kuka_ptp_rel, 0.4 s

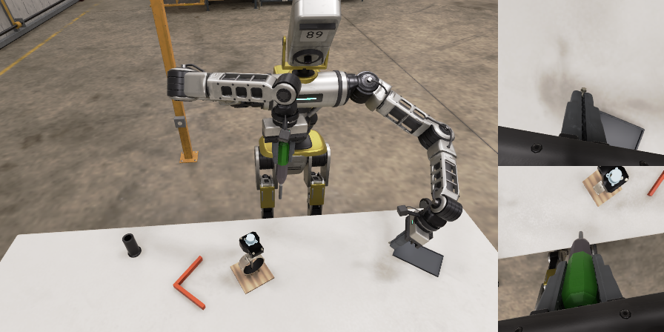R joints 124 35 -98 106 -60 94 66, 377 -114 412, 1 0 -100, 7 -100 0, 30. L joints 54 51 -66 77 -85 76 -103, 473 263 93, -7 -41 -91, -87 47 -15, 2. Torso joints 456. Base. Camera 1019 -227 944, -76 2 -65, 5 100 -3

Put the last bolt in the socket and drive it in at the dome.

R: PTP_REL {A1 -0.35, A2 -0.30, A3 -0.07, A4 1.26, A5 -0.52, A6 -0.80, A7 0.48}
R: GRIP(0.9)
L: PTP_REL {A1 -4.44, A2 -2.19, A3 4.26, A4 7.12, A5 10.44, A6 -3.86, A7 8.87}
L: GRIP(0.0)
